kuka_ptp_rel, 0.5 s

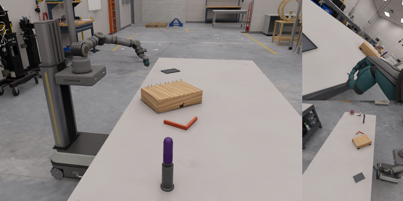R joints -85 79 -68 65 23 65 93, 480 331 73, 16 -5 -99, 65 -75 14, 0, tips 15 34 90, 16 45 92, 6 37 58. Torso joints 510. Base. Camera 860 -1583 607, -16 90 -40, 98 17 -1

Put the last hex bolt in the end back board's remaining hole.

PTP_REL {A1 -0.25, A2 -0.15, A3 -0.05, A4 0.42, A5 -0.01, A6 -0.16, A7 -0.04}
SET_base({forward -5.0, left -3.4, turn_left 0.01})
